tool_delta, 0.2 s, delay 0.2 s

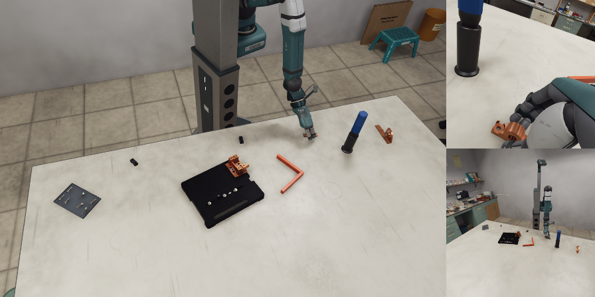R 389 1028 961, 38 92 2, 3 1 -100, 24, tips 15 27 125, 24 67 126, 7 66 125. Base. Camera 1047, 0 76 65, 100 0 0

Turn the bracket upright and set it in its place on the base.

R500500500500500500476t500509500i500488499m500491500
